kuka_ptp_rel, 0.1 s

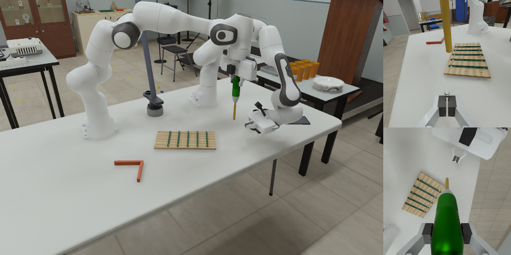R joints 32 32 23 73 -14 79 -36, 538 158 342, 0 -5 -100, 100 0 0, 36. L joints -22 44 17 107 54 87 25, 572 225 111, -34 -92 -17, -92 36 -11, 2. Camera 1429 -676 786, -73 48 -49, 55 83 0

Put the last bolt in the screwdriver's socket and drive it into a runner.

R: GRIP(0.4)
L: PTP_REL {A1 0.19, A2 0.55, A3 0.77, A4 0.98, A5 1.49, A6 0.69, A7 1.11}
L: GRIP(4.3)
